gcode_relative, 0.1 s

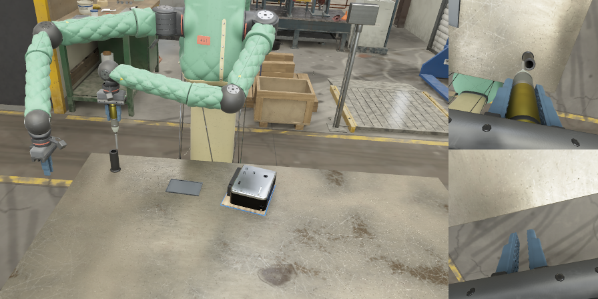R 826 -579 172, 0 1 -100, 100 0 0, 14. L 550 -397 276, 0 0 -100, 0 -100 0, 33. Base. Camera 2036 101 1041, -86 -1 -51, -4 100 5

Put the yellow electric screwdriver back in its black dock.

T2 G91 G1 X-2.1 Y-5.9 Z-0.9 A0.0 B0.0 C0.0 S0.0
